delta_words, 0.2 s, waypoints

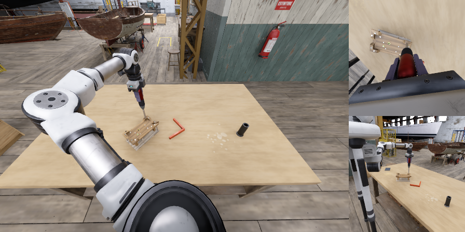R -202 414 552, 0 100 0, 15 0 99, 36. Base. Head 0 46. Camera 679, 0 72 69, 100 0 0

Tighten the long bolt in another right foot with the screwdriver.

R left 2 down 4 close 36 B500500500 E497504
